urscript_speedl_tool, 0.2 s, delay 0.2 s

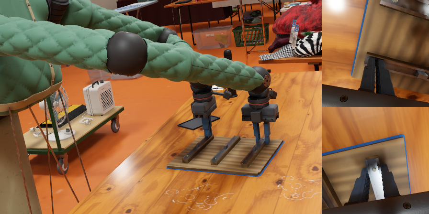R 248 611 1495, 0 100 0, 87 0 -49, 21. L 77 596 1599, 1 100 0, -45 0 -90, 5. Camera 635, -4 29 96, 99 15 0

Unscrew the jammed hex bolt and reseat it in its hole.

speedl(in_tool([0.000, 0.000, 0.000, 0.00, 0.00, 0.00]), a=5) # right
rq_move(255) # right
speedl(in_tool([0.000, 0.000, 0.000, -0.01, 0.00, 1.06]), a=5) # left
rq_move(255) # left
